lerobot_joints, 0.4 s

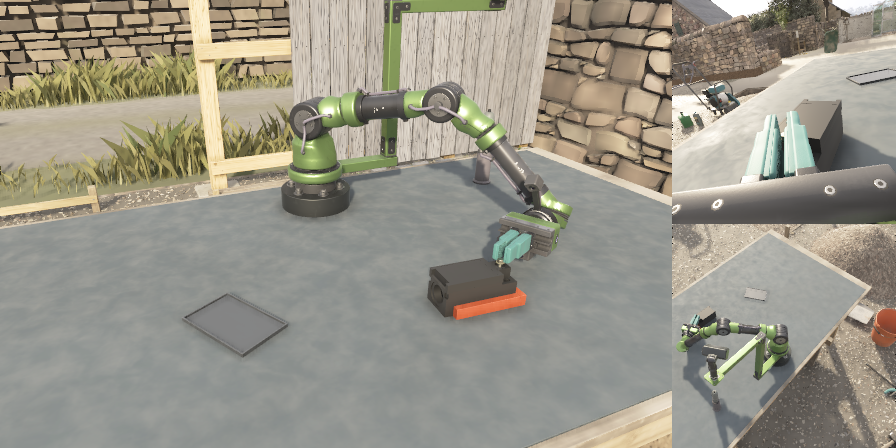R joints -41 73 -1 62 -123 125 -88, 507 159 82, 44 -90 1, -90 -44 -1, 9. Camera 1104 -386 493, -84 33 -43, 37 93 -1
{"j1.pos": -41.3, "j2.pos": 73.3, "j3.pos": -1.0, "j4.pos": 61.8, "j5.pos": -123.1, "j6.pos": 125.2, "j7.pos": -87.5, "grip.pos": 10}

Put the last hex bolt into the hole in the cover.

{"j1.pos": -41.3, "j2.pos": 73.2, "j3.pos": -0.9, "j4.pos": 62.1, "j5.pos": -123.0, "j6.pos": 125.1, "j7.pos": -87.3, "grip.pos": 26}
